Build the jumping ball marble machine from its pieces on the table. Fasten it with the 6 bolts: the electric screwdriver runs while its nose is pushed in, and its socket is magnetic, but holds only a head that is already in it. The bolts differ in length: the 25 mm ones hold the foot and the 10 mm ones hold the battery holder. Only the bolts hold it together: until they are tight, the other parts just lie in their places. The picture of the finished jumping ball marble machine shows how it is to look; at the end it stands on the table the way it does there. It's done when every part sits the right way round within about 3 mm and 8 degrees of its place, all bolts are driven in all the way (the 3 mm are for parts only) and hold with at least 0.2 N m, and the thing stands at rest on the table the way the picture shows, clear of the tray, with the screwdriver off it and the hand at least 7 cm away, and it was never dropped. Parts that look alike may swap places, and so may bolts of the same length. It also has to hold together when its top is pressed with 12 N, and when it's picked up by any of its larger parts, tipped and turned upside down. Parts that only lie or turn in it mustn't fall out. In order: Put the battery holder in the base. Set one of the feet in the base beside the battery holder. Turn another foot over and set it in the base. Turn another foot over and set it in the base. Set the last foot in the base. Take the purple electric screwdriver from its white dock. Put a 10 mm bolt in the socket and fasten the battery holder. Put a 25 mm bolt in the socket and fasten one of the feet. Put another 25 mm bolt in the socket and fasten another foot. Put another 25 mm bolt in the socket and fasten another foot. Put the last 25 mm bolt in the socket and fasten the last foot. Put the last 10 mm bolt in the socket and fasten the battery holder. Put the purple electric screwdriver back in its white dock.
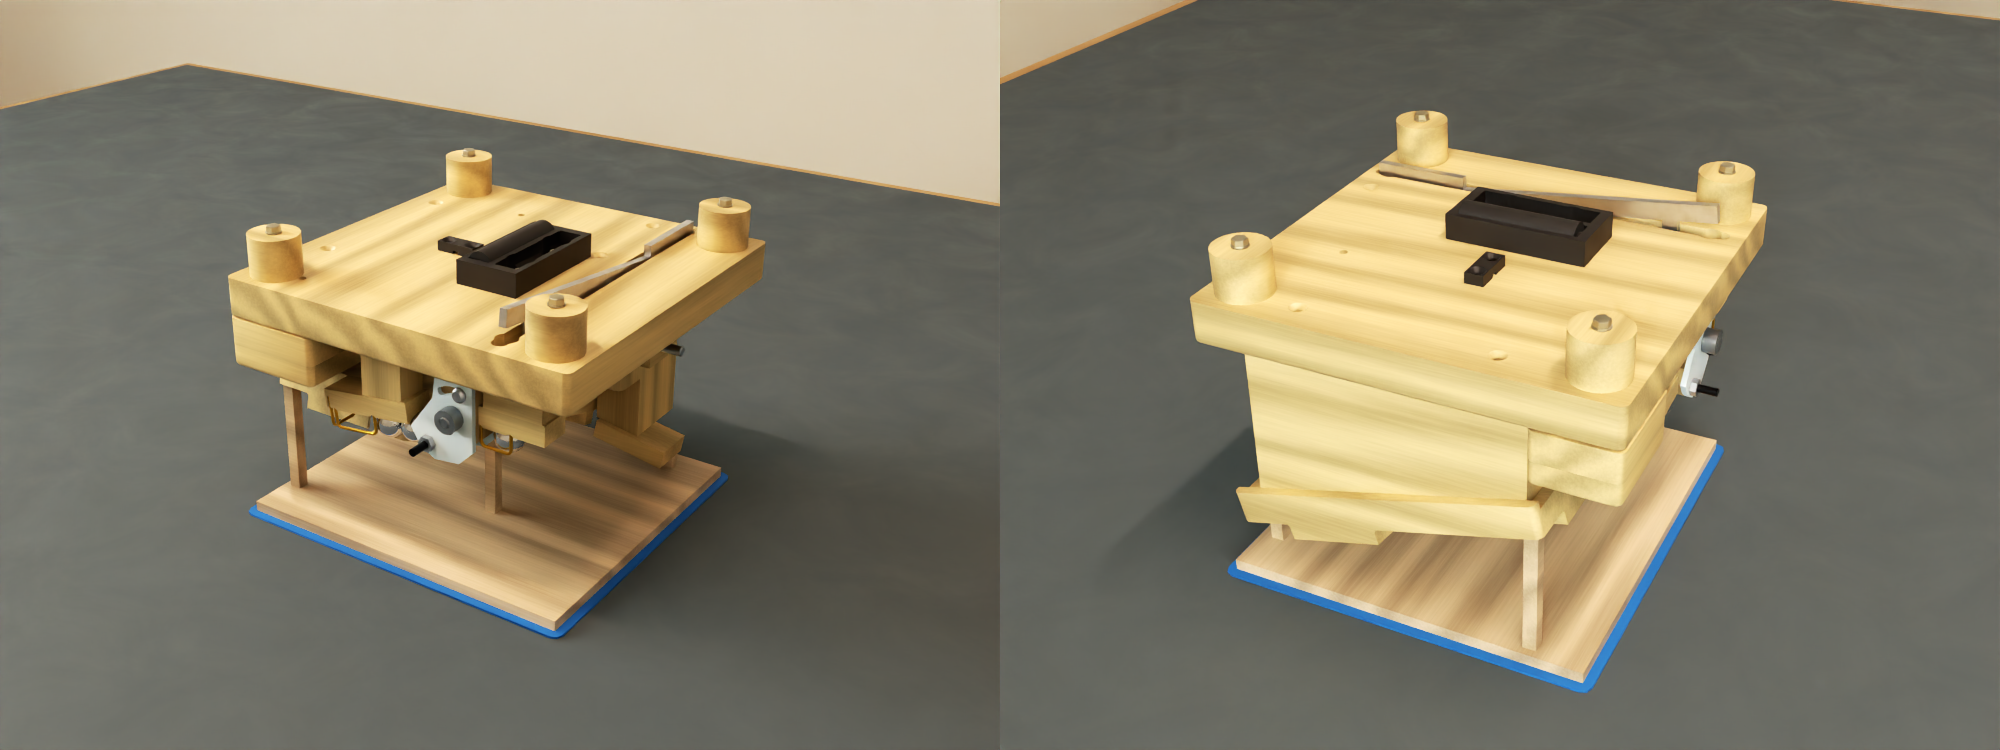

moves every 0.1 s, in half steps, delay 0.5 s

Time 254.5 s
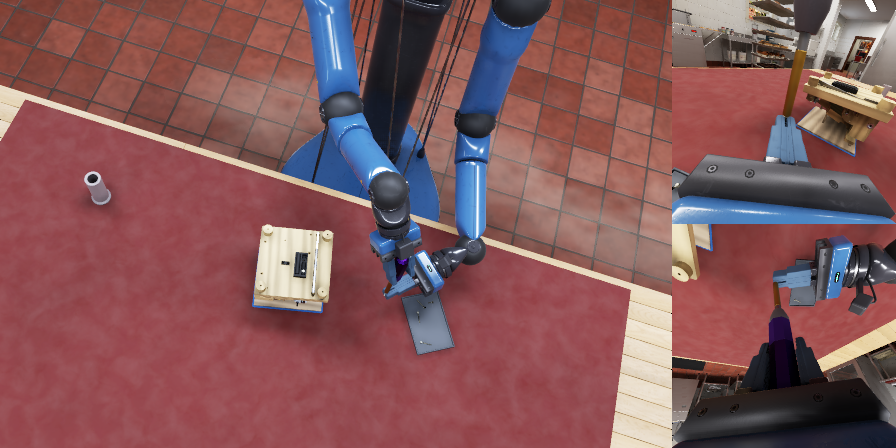C565 R564851377523587456589500546033e532836471 L561891380412513454454500589002e617860483

R496498500502538499500
R496498500502538499500
R497500502500536500500
R497500502499536498500
R497498502501538497500
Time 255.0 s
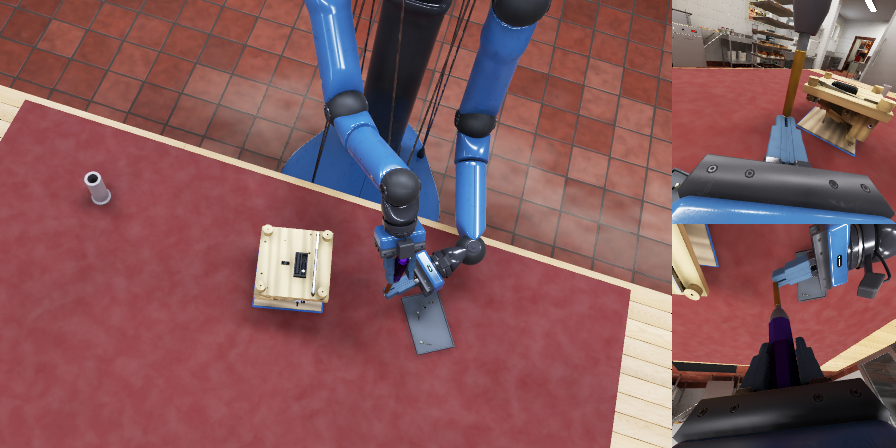C565 R563851376510587451598500520033e535837472 L561891380412512454454500589002e617860483

R497498502502538499500
R498498504500538500500
R498498504499538498500
R498496504501534497500
R499496503501522497500
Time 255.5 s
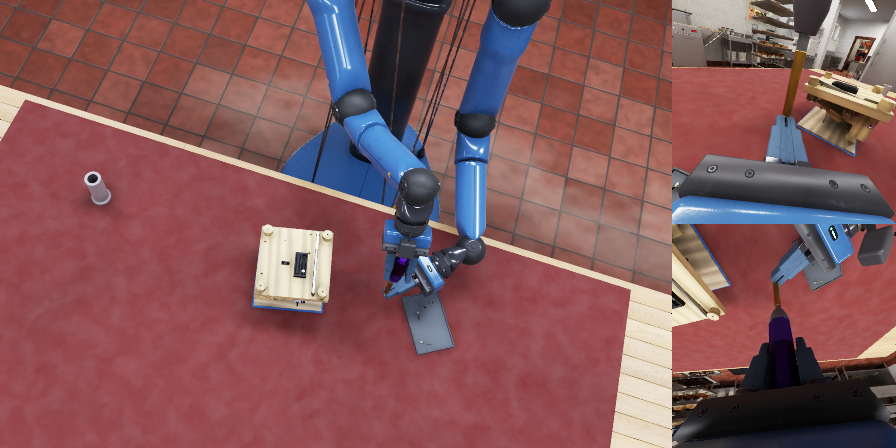C565 R561851376492587451599500483033e539835472 L561891380412512454454500589002e617860483

hold
hold
hold
hold
hold
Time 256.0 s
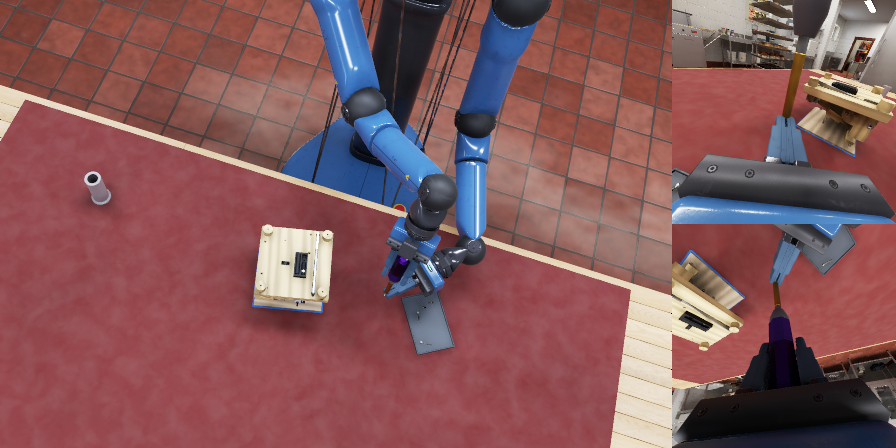C565 R560851377474586457586500449033e544830470 L561890380412512454454500589001e617860483

hold
hold
hold
hold
hold
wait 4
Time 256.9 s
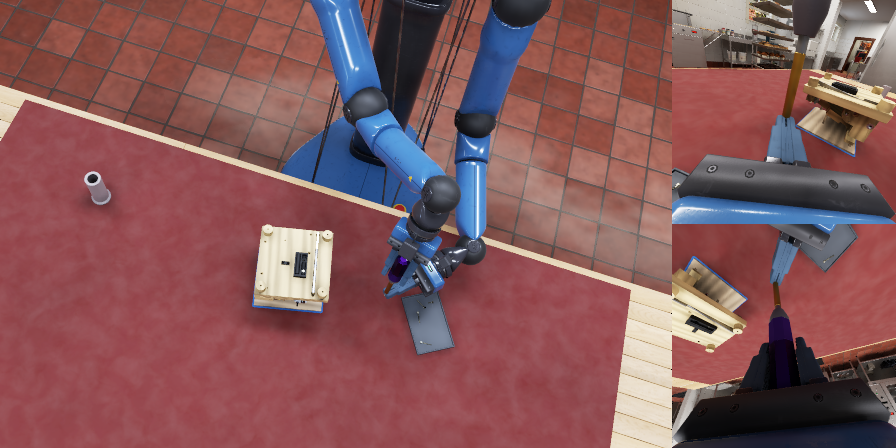C565 R560851377473586458585500447033e544830469 L561890380412512454454500589001e617860483

hold
hold
hold
hold
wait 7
L498500501500500500514
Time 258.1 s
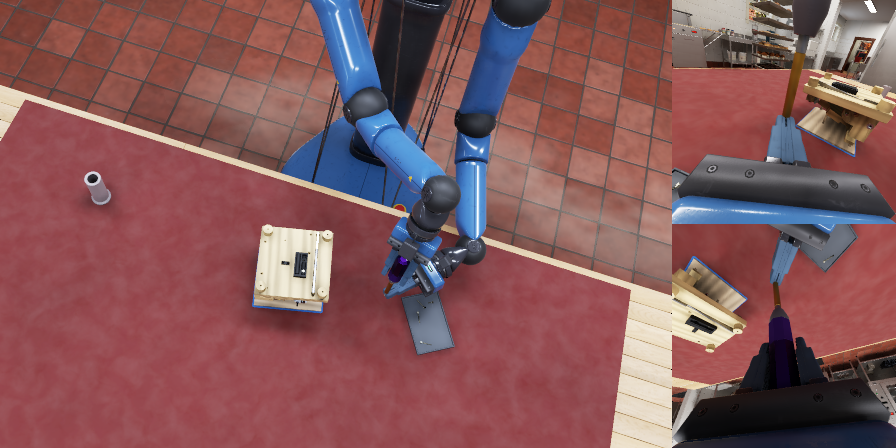C565 R560851377473586458585500447033e544830469 L561890380412512454454500589001e617860483

L498500501500500500512
hold
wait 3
R496498500
R489494497 L503498501
R482486492 L504498502
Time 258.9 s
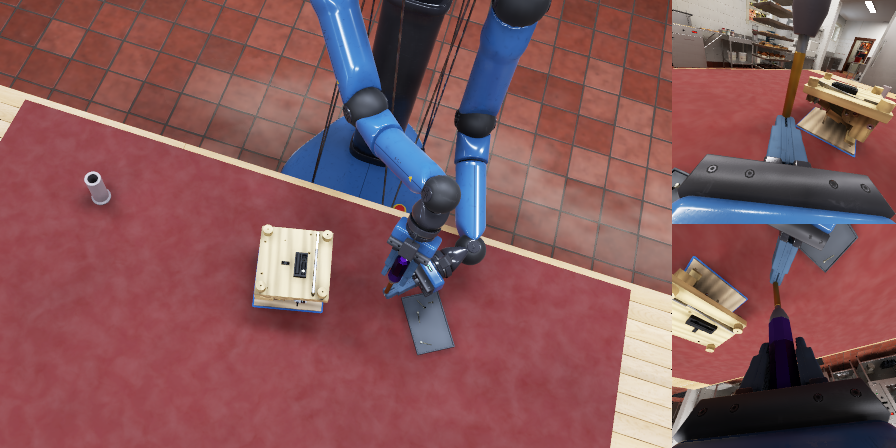C565 R560851377473587458585500447033e544830469 L561890380412512454454500589008e617860483

R466478485 L507498505
R449470479 L513498506
R433462472 L516500504
R422458469 L520500502500502500500
R415458473 L521502500498504497500
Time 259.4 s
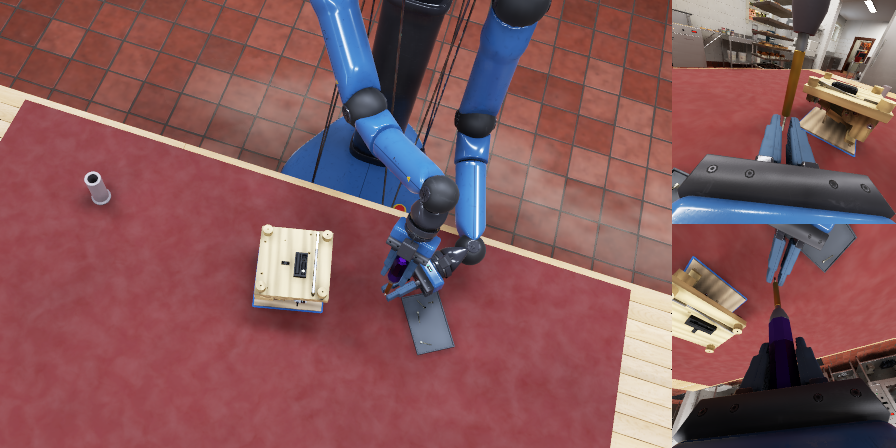C565 R559851376474587458585499447033e544830469 L561890380412512454454500589013e617860483

R412458479 L519504496494510490500
R410462488 L517508497489522476500
R407464496 L515510498483534466500
R405470504 L515514498478544457500
R406476513 L515516498474550451500
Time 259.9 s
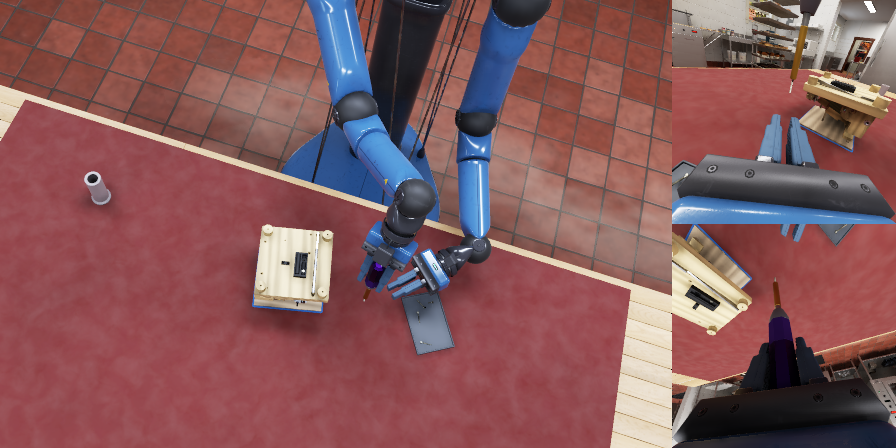C565 R544843370474587458585499447033e537826463 L565890381412512455455500589013e618860484

R406482522 L516518495472554447500
R408486528498502501500 L518518494473554446500
R411492533 L519516493474552448500
R417500536 L521516492473552449500
R435512531 L523518491472552447500
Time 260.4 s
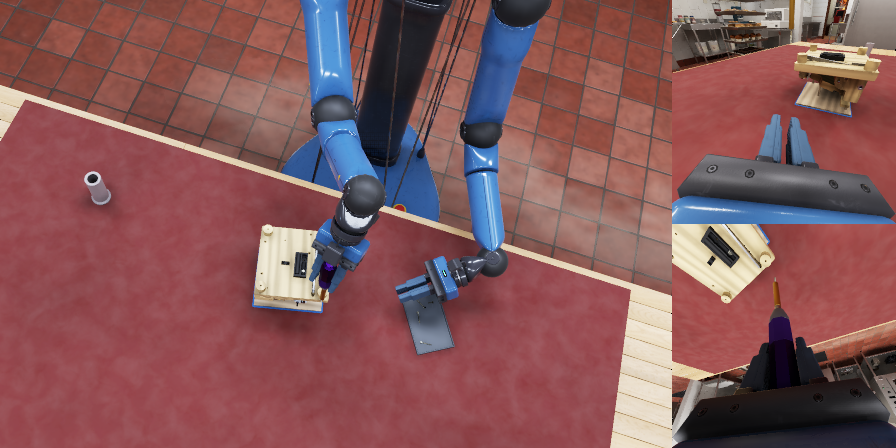C565 R518833367474587458585499447033e524824459 L570893380408530475481521596013e620857472

R456522521 L524518489472552447503
R478522510 L524518486473552449500
R497516502 L524518486474552448500
R503508501 L524518486474550448500
R504502502 L523518487474548451503
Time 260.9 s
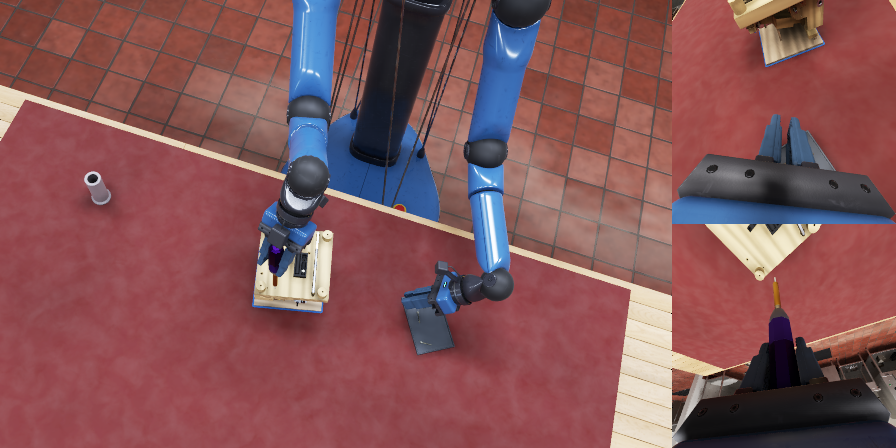C565 R493831374474586457584499446033e511829462 L575898378429570505545539580013e618850455

L518516487477542460496
R501498502 L515516489483530471494
L509518492490516483500
R501500502 L504518495495506491500
L503514498
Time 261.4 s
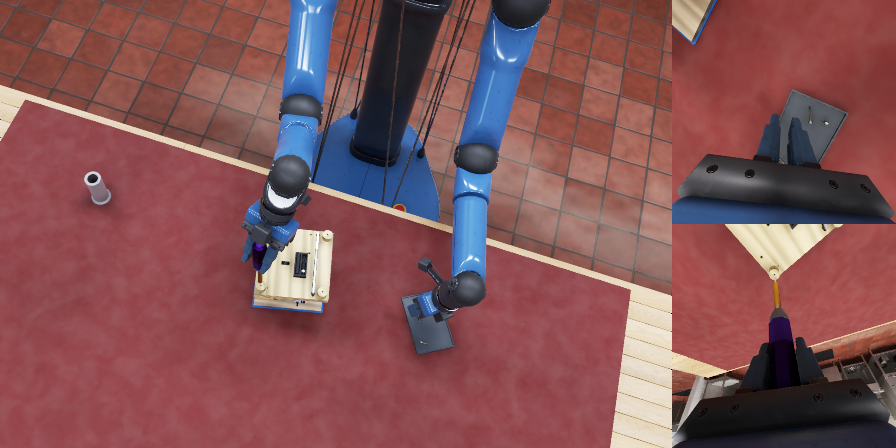C565 R487836377473586457584499446033e509833466 L582904374476597508591520536016e610846449

L502510499500500500500
L501506502
L498502501
hold
hold
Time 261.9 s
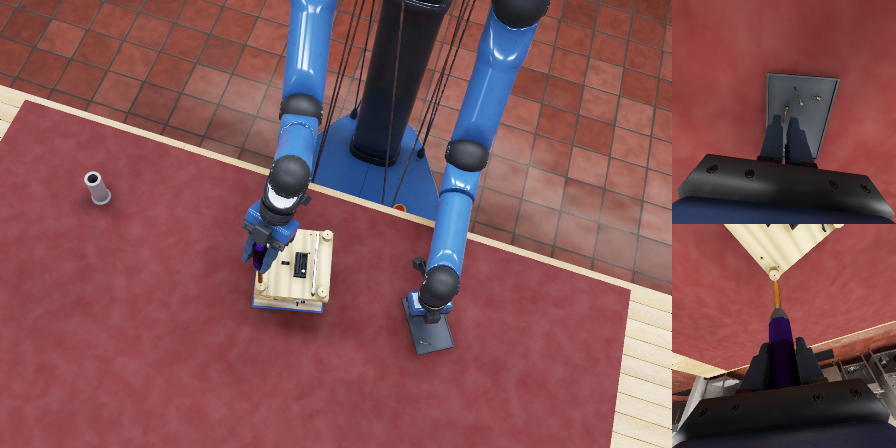C565 R487837377473586457584499446033e509833466 L585909372501600497599500511011e606846451

hold
hold
hold
hold
hold
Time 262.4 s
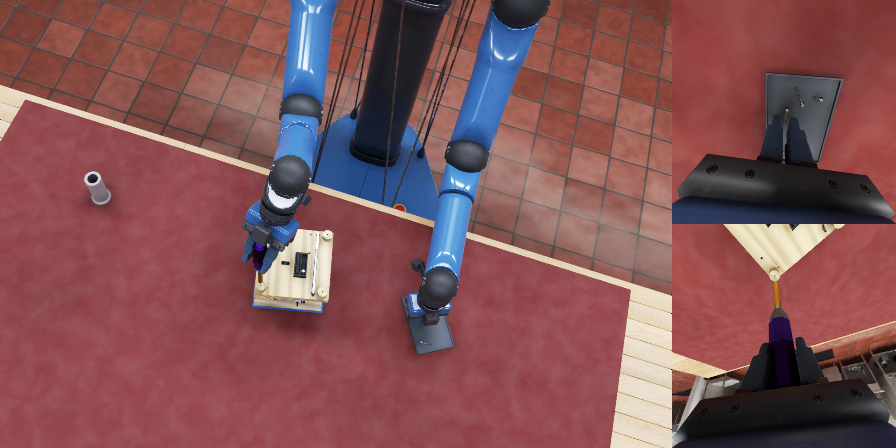C565 R487837377473586457584499446033e509833466 L585911371501600498599499511011e605846450

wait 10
R501500502
R502506503
R502506503
R501502502
hold
R501500502
R501500502
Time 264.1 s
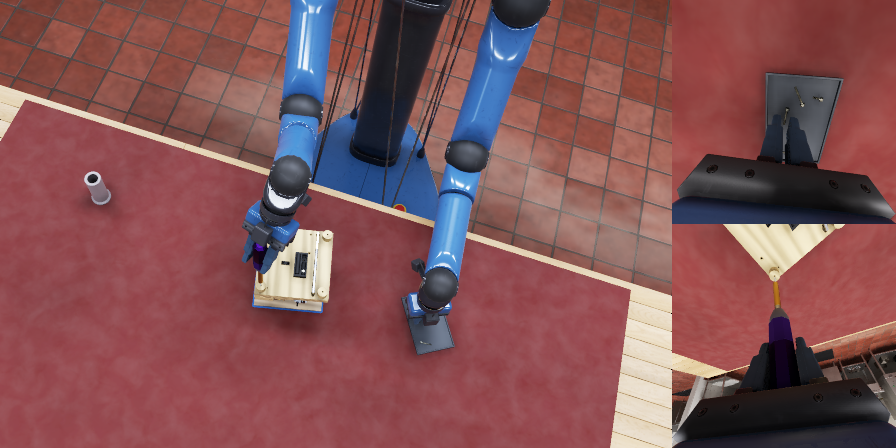C565 R487837377473586457584499446033e509833466 L585910371501600498599499511011e605846450

R501500502
R501502502
R501506502
R501508502
R501508502
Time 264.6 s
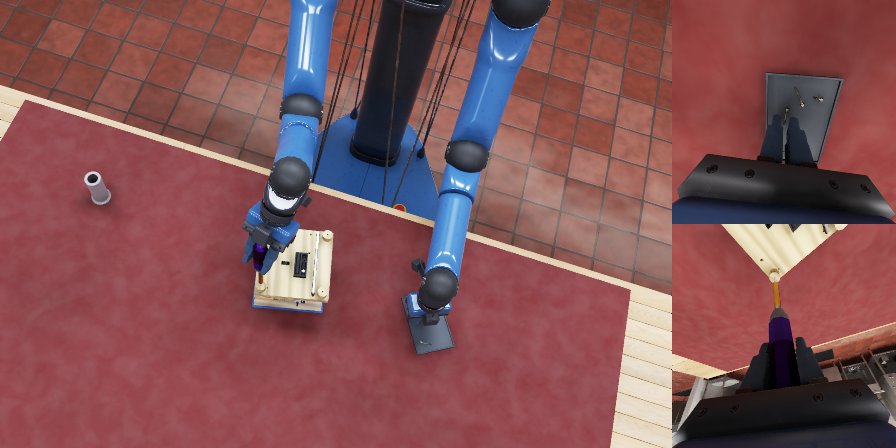C565 R487839377473586457584499446033e509834467 L585910371501600498599499511011e605846450

R501508502
R501506502
R501506502
R501506502
R501504502
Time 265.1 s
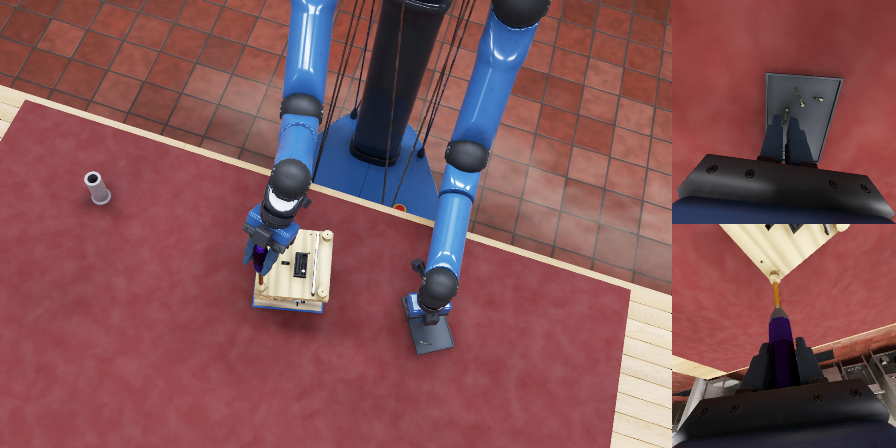C565 R487841377473586457584499446033e509835468 L585910371501600498599499511011e605846450

hold
R500502500502500499500
R500502500
hold
hold
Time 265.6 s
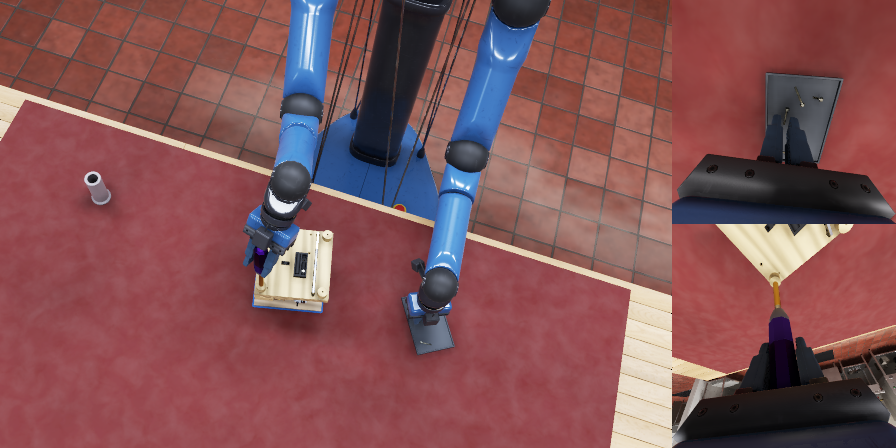C565 R487843377473586457584499446033e509836469 L585910371501600497599499511011e605846450

hold
hold
hold
hold
hold
hold
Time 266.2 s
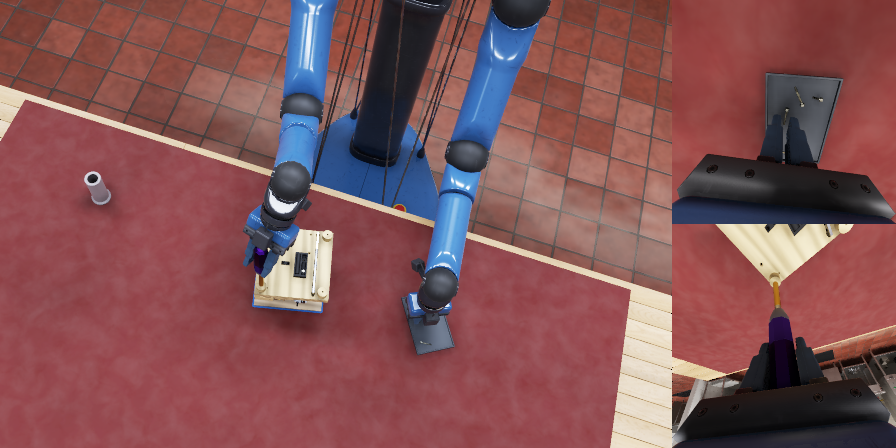C565 R487843377473586457584499446033e509836469 L585910371501600497599500511011e605846450

R500504500
R500506500
R500508500
R500508500
R500508500
hold
R500508500 L500500500
R500510500
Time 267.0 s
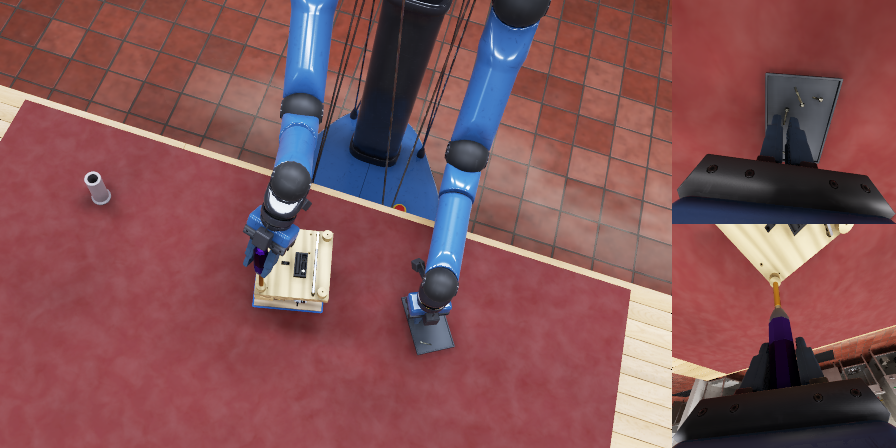C565 R487843377473586457584499446033e509836469 L585910372501600497599500511011e605846450

hold
hold
R500510500
hold
R500510500
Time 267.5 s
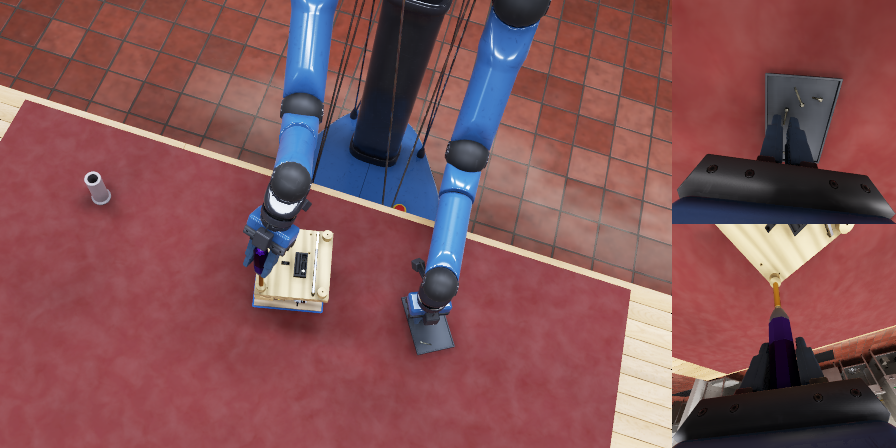C565 R487844377473586457584499446033e509836469 L585910372501600497599500511011e605846450

hold
R500510500
hold
hold
R499510498
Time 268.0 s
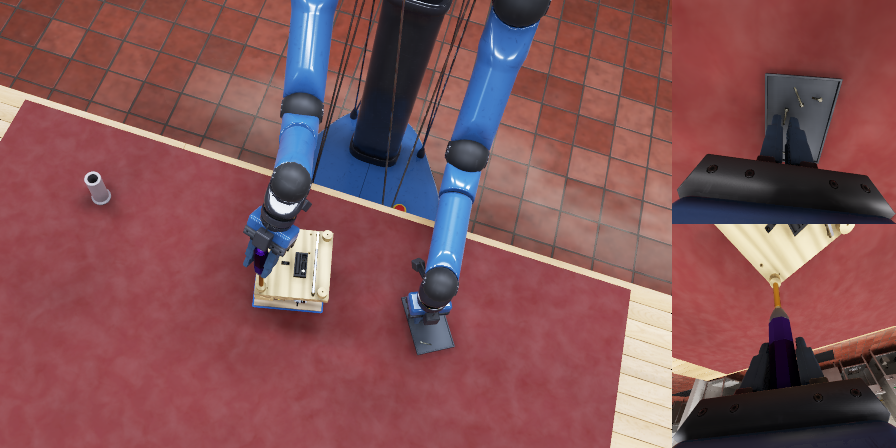C565 R487844377473586457584499446033e509836469 L585910372501600497599500511011e606846450

hold
hold
hold
R500510500
hold
